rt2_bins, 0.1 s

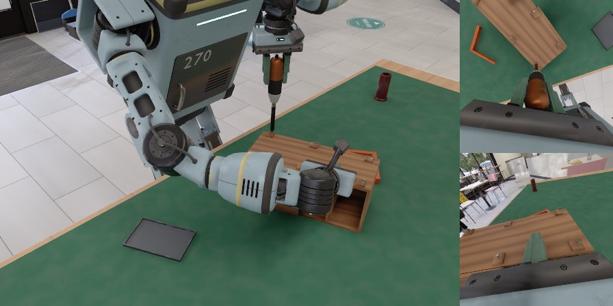R 545 -7 151, -32 87 -37, 94 35 0, 0. L 335 6 306, 0 0 -100, -57 -82 0, 33. Base. Camera 945 -726 752, -59 56 -58, 69 72 -1

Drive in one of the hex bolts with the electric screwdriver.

0 128 128 128 128 128 128 255 128 128 127 128 128 128 201 128 128 128
